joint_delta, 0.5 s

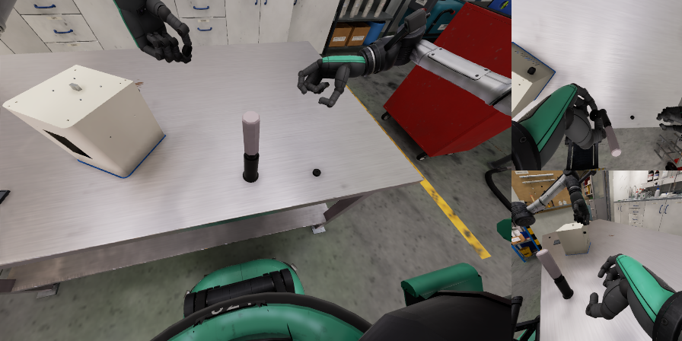R joints 85 70 -74 85 146 -72 -26, 505 -245 180, -43 60 -67, 73 67 13, 21, tips 17 22 106, 17 72 108, 6 44 74, -10 41 66, -22 39 59. L joints 98 16 -54 52 94 -107 84, 590 20 262, -55 -72 -43, -43 -20 88, 9, tips 18 -30 107, 18 -62 108, 7 -45 65, -10 -42 58, -21 -41 53. Torso joints 174. Base. Camera 168 -18 442, 51 -15 -85, -22 -98 5

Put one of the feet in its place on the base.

R488513481532436414223500m500500500r500500500l500500500 L533599428628401546272496t499498499i501504498m500500500r500501500l500500500 T499
